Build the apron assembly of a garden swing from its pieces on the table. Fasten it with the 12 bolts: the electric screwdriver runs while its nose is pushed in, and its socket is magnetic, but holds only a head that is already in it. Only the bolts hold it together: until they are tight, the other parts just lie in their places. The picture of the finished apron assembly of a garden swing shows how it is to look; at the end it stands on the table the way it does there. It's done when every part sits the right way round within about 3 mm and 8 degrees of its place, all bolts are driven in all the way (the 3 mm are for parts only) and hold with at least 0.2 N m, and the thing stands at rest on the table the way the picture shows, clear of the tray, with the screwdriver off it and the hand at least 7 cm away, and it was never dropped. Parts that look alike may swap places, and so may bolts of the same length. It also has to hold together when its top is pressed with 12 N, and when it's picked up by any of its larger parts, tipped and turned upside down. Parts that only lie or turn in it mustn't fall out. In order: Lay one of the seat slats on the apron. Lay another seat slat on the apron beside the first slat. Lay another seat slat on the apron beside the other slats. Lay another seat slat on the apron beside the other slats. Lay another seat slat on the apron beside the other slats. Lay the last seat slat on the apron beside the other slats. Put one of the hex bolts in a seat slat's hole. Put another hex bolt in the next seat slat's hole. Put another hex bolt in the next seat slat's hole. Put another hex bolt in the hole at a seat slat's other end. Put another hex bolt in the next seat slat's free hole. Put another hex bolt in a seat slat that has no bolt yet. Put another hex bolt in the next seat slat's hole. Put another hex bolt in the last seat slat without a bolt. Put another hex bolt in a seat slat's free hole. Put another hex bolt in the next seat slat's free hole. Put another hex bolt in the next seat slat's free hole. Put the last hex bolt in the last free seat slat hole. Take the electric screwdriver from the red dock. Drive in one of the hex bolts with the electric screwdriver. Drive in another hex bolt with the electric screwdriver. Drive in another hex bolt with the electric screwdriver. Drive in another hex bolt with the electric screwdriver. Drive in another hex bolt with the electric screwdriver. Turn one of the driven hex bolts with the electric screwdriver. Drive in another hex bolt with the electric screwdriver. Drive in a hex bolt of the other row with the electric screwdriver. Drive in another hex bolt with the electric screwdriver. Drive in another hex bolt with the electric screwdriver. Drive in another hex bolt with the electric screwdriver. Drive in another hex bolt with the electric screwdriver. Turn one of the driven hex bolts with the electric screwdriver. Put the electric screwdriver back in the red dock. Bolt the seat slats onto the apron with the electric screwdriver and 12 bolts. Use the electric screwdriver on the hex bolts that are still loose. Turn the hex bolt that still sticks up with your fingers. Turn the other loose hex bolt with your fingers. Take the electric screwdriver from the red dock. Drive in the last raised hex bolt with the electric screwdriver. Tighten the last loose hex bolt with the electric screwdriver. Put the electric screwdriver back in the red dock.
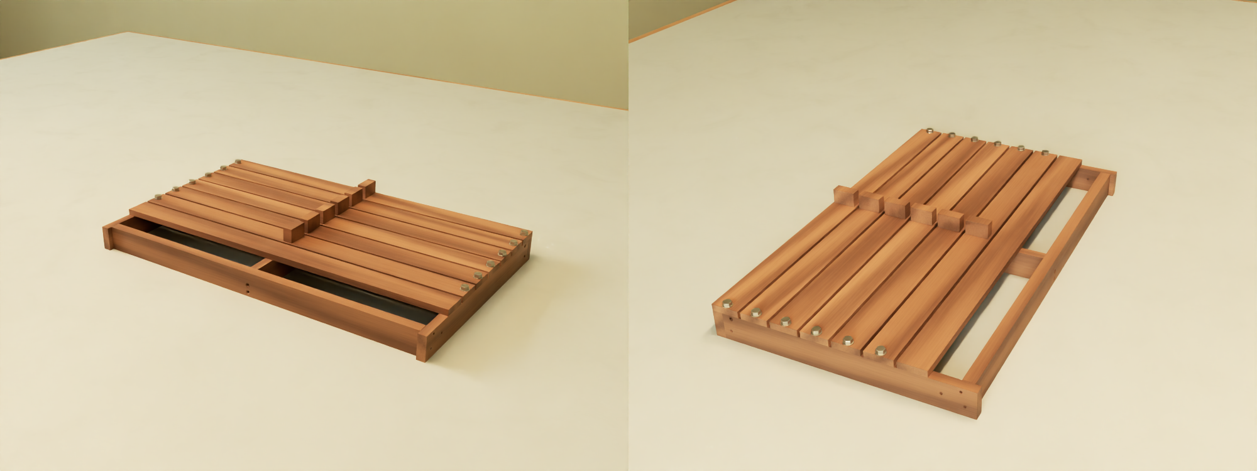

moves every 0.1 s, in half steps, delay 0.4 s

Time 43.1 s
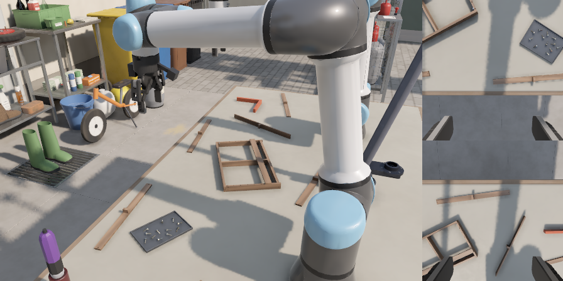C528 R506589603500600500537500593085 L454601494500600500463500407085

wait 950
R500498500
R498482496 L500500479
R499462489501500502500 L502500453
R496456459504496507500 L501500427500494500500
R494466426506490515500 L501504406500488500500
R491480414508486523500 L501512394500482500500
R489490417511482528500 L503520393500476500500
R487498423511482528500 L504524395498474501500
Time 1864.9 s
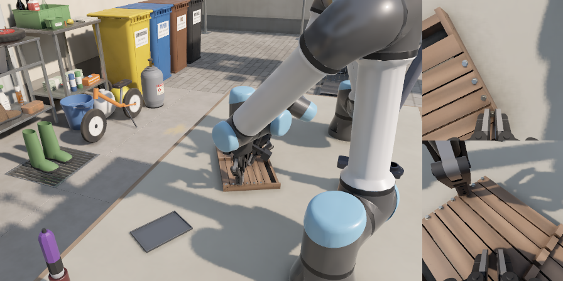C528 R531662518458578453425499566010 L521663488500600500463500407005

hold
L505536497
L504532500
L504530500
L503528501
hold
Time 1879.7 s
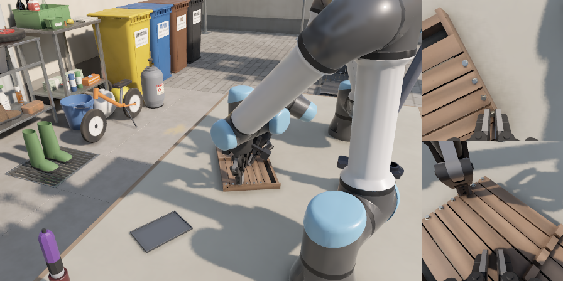C528 R531662518458578453425499566010 L521663489500600498463498407005

hold
L499520510
L500520512
L498520513
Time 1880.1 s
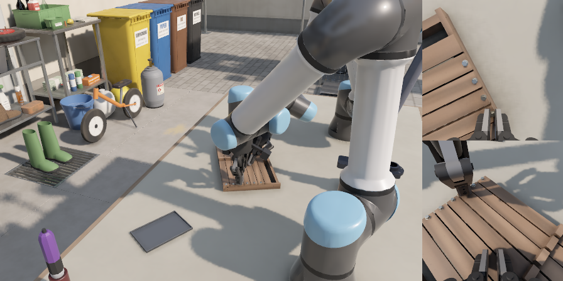C528 R531662518458578453425499566010 L521663489500600498463498407005

hold
L499518514
hold
hold
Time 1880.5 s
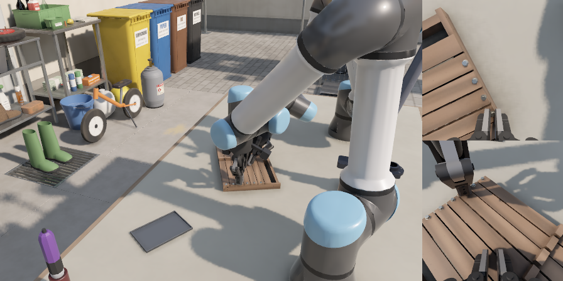C528 R531662518458578453425499566010 L521663489501600497463498407005

hold
hold
hold
hold
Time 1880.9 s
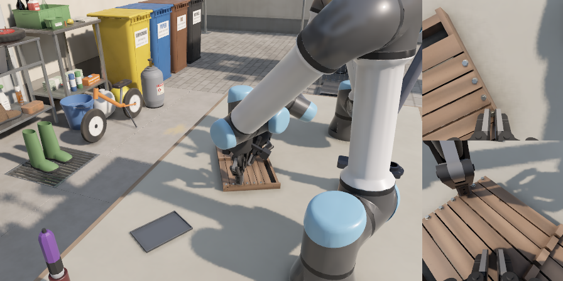C528 R531662518458578453425499566010 L521663489501600497463497407005

hold
hold
hold
hold
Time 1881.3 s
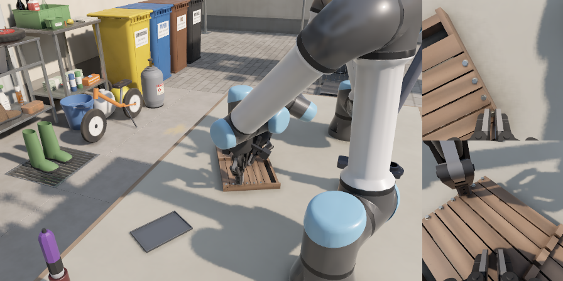C528 R531662518458578453425499566010 L521663489501600497463497407005

hold
hold
hold
hold
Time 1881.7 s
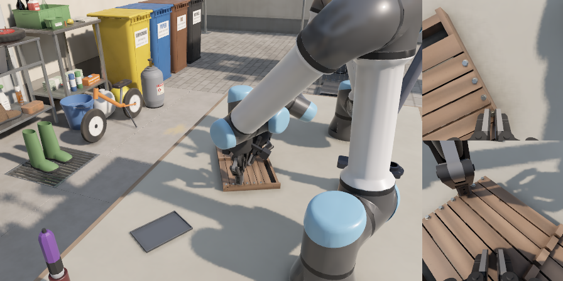C528 R531662518458578453425499566010 L521663489501600497463497407005

hold
hold
hold
hold
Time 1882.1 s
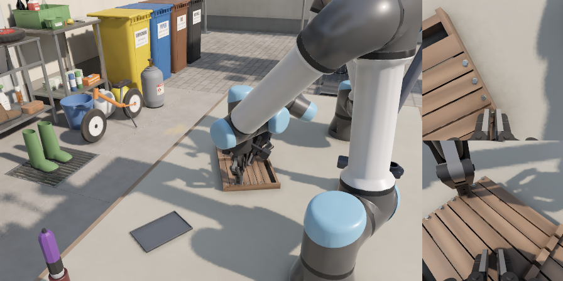C528 R531662518458578453425499566010 L521663489501600497463497407005

hold
hold
hold
hold
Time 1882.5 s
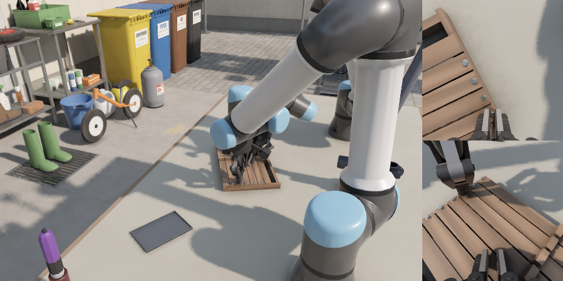C528 R531662518458578453425499566010 L521663489501600497463497407005

hold
hold
hold
hold
hold
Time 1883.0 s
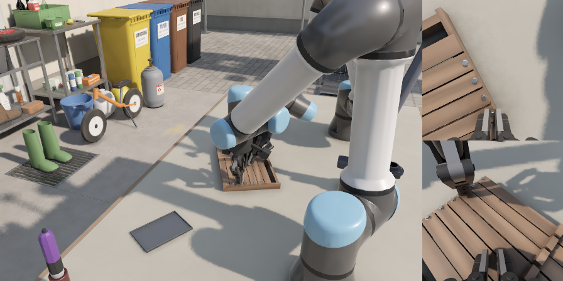C528 R531662518458578453425499566010 L521663489501600497463497407005

hold
hold
hold
hold
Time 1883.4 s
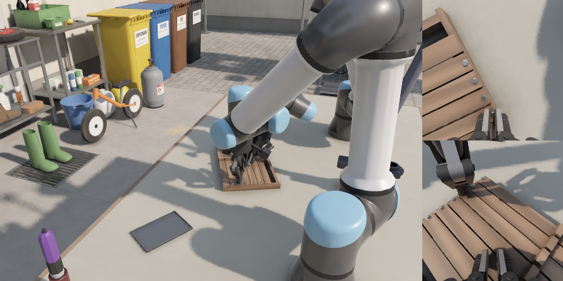C528 R531662518458578453425499566010 L521663489501600497463497407005

hold
hold
hold
hold
hold
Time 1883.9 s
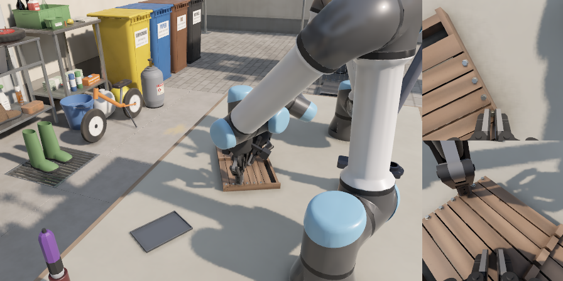C528 R531662518458578453425499566010 L521663489501600497463497407005

hold
hold
hold
hold
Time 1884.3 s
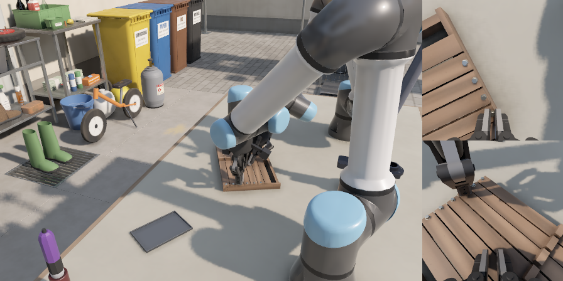C528 R531662518458578453425499566010 L521663489501600497463497407005

hold
hold
hold
hold
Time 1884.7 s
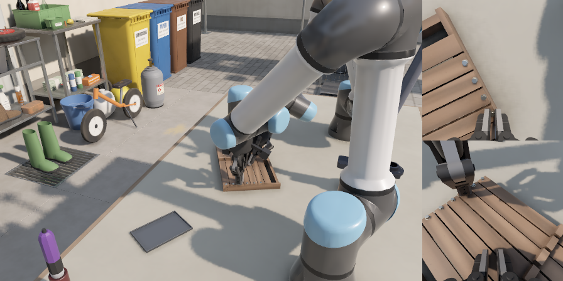C528 R531662518458578453425499566010 L521663489501600497463497407005

hold
hold
hold
hold
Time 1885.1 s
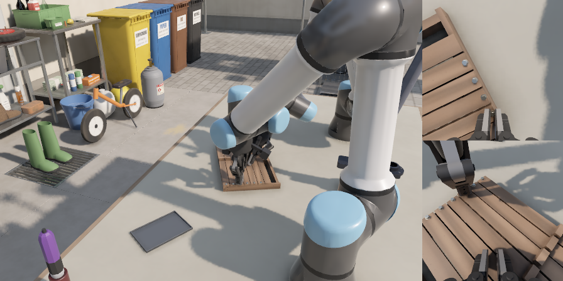C528 R531662518458578453425499566010 L521663489501600497463497407005

hold
hold
hold
hold
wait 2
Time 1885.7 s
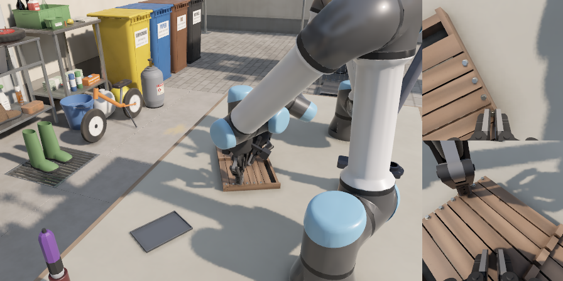C528 R531662518458578453425499566010 L521663489501600497463497407005

hold
hold
hold
hold
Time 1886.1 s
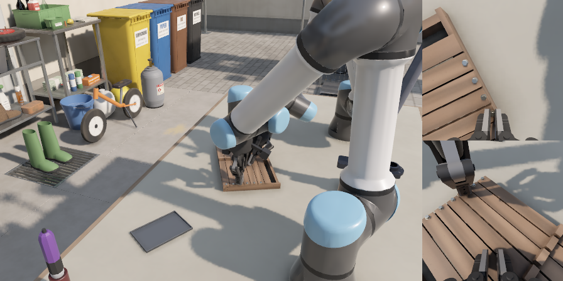C528 R531662518458578453425499566010 L521663489501600497463497407005

hold
hold
hold
hold
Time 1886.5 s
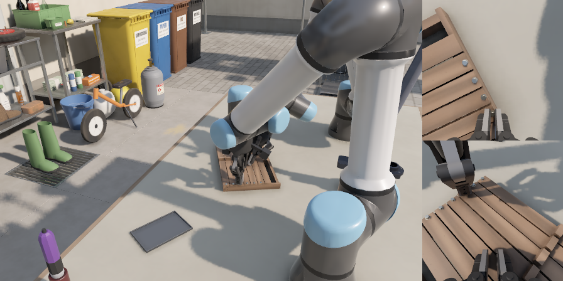C528 R531662518458578453425499566010 L521663489501600497463497407005

hold
hold
hold
hold
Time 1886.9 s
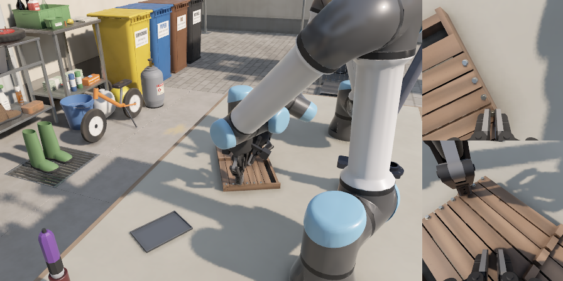C528 R531662518458578453425499566010 L521663489501600497463497407005

hold
hold
hold
hold
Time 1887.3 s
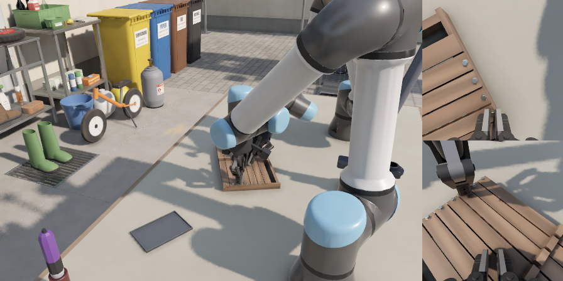C528 R531662518458578453425499566010 L521663489501600497463497407005

hold
hold
hold
hold
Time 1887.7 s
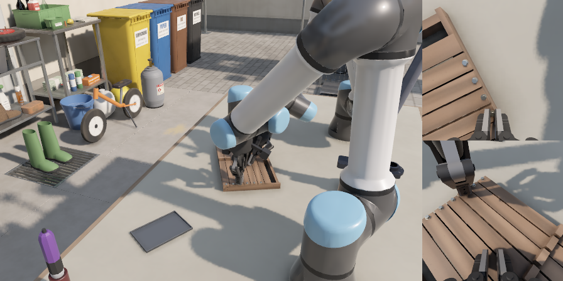C528 R531662518458578453425499566010 L521663489501600497463497407005

hold
hold
hold
hold
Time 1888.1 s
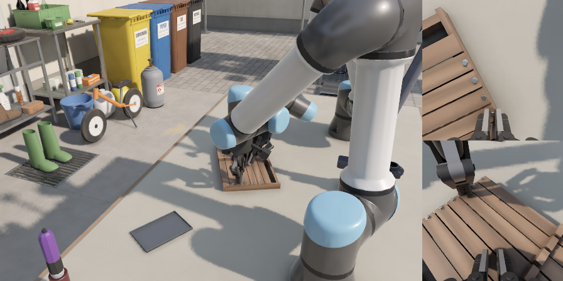C528 R531662518458578453425499566010 L521663489501600497463497407005

hold
hold
L500516512
L500512509
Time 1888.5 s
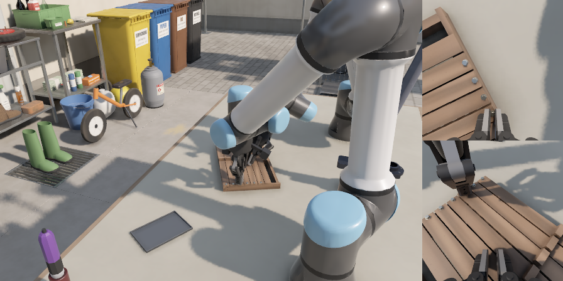C528 R531662518458578453425499566010 L521663489501600497463497407005

L503508505
L504508503
L505508497
L506508494
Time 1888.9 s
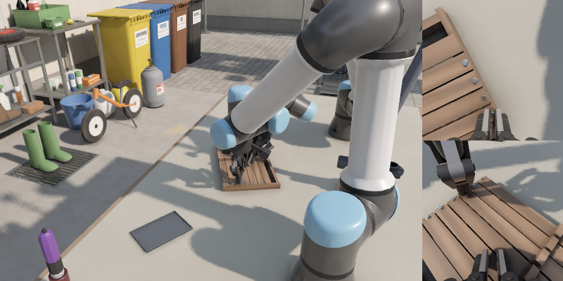C528 R531662518458578453425499566010 L521663489501600497463498407005

L507508492
L507510492
L507512492
hold
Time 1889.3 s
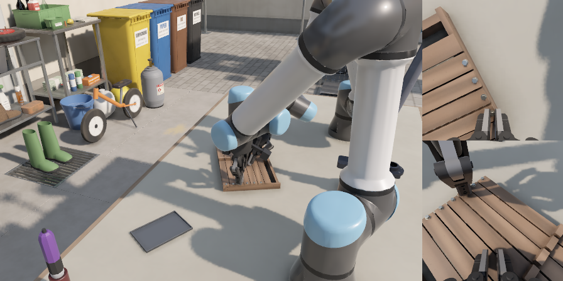C528 R531662518458578453425499566010 L521663489500600500463500407005

hold
hold
hold
hold
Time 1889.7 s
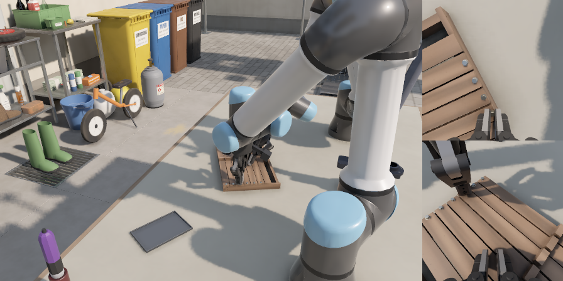C528 R531662518458578453425499566010 L521663488500600501463501407005

hold
hold
hold
hold
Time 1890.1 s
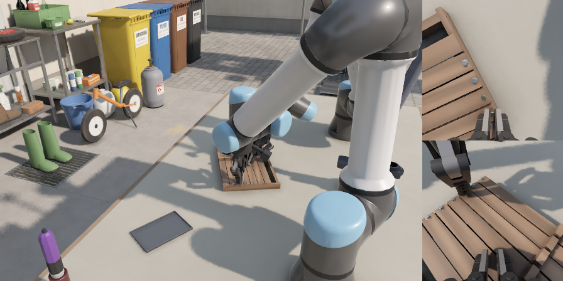C528 R531662518458578453425499566010 L521663488500600501463501407005

hold
hold
L507510492
L507508492496500497514
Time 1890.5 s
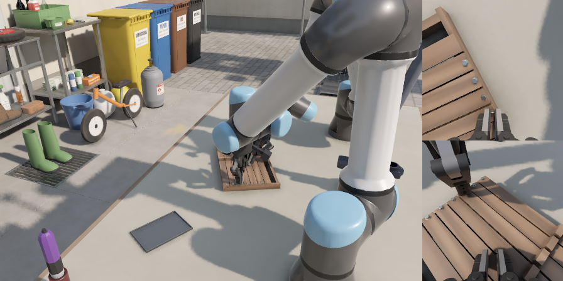C528 R531662518458578453425499566010 L521663488500600501463501407005

L507506492496500497508
L506504494499500498512
L501496497
L500490500500500500507
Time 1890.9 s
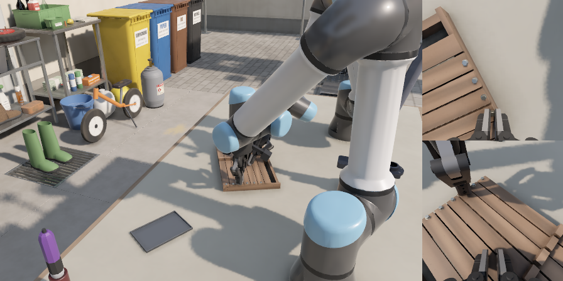C528 R531662518458578453425499566010 L521663488500600501463501407005

L499484503
L501486502
L500492500
hold
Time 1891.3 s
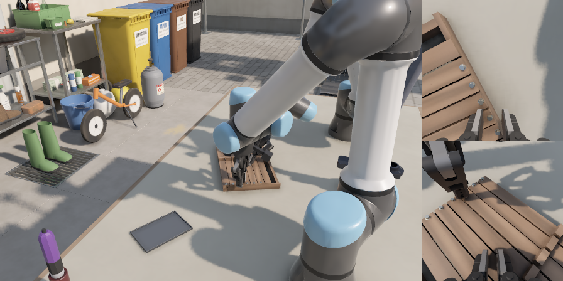C528 R531662518458578453425499566010 L522662487500600500463501407029

hold
hold
hold
hold
